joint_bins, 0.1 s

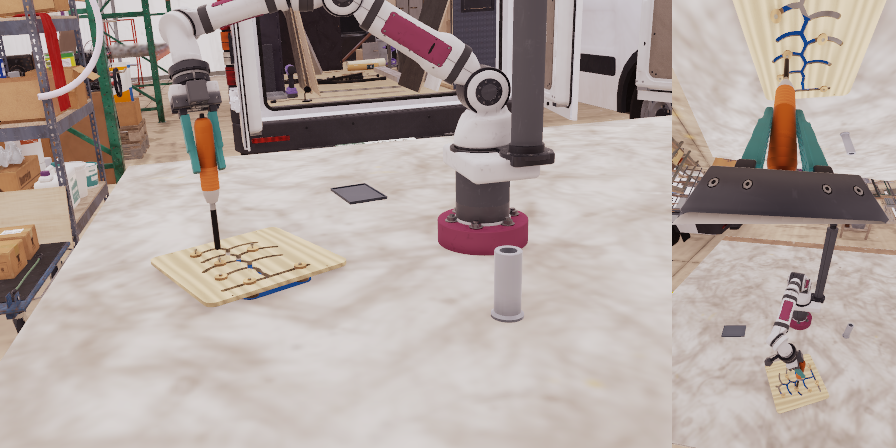R joints 6 49 55 -9 103 -146, 498 42 208, -10 40 -91, -97 -24 0, 31. Camera 439 1155 443, -13 -94 -31, -99 15 -6

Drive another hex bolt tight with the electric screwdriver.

128 128 129 129 127 128 0
